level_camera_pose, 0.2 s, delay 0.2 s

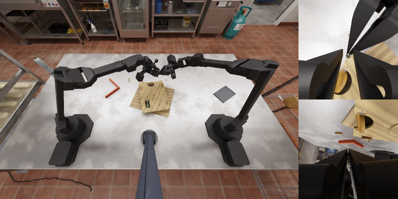R 75 528 524, -85 52 0, 14 22 -97, 2. L 57 511 518, 51 79 35, 58 -1 -81, 15. Head 0 60. Camera 1412, 0 87 50, 100 0 0
R519632381415552500514522403002 L514628380551579535558499419015 E500500

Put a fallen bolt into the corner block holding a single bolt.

R519632381414552500513522403000 L515628380551579535558499419000
